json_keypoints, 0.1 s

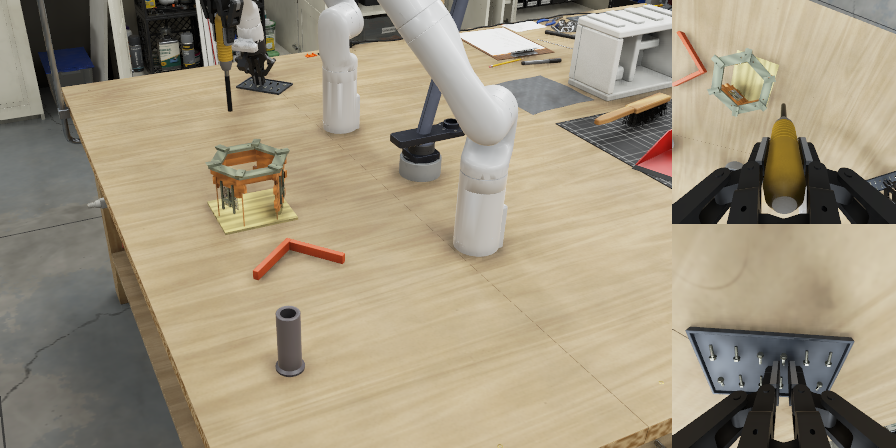R 157 -712 30, -17 -19 -97, 73 -69 0, 8. L 430 -112 369, -1 0 -100, 29 -96 -1, 30. Camera 864 1395 827, -36 -78 -51, -91 42 0
{"right": {"points": [177.3, -689.0, 146.1, 146.2, -701.9, 30.1, 166.9, -721.5, 30.2]}, "left": {"points": [430.8, -112.1, 489.3, 437.1, -135.6, 369.2, 422.4, -87.9, 369.5]}}

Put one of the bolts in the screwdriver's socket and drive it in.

{"right": {"points": [176.7, -689.0, 143.2, 145.4, -701.8, 27.2, 166.5, -721.8, 27.3]}, "left": {"points": [430.9, -112.2, 490.1, 432.7, -121.4, 370.0, 426.9, -102.2, 370.2]}}
